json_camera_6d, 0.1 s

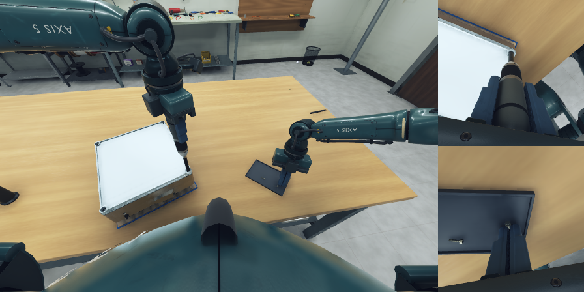R 233 131 580, -10 86 49, 95 23 -21, 2. L -99 -31 385, 0 67 74, 64 57 -51, 29. Base. Head 0 48. Camera 536, 0 -67 -74
{"right": {"position": [0.233, 0.131, 0.580], "rotation": [0.298, -0.446, 0.844, 0.949, 0.234, -0.211], "gripper": 0.002}, "left": {"position": [-0.099, -0.031, 0.385], "rotation": [0.765, -0.476, 0.434, 0.644, 0.566, -0.514], "gripper": 0.029}, "base": [0.000, 0.000, 0.000], "head": [0.000, 0.836]}

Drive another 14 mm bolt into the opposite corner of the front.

{"right": {"position": [0.233, 0.133, 0.581], "rotation": [0.299, -0.446, 0.844, 0.949, 0.234, -0.212], "gripper": 0.000}, "left": {"position": [-0.099, -0.027, 0.389], "rotation": [0.765, -0.470, 0.440, 0.644, 0.566, -0.515], "gripper": 0.015}, "base": [0.000, 0.000, 0.000], "head": [0.000, 0.835]}
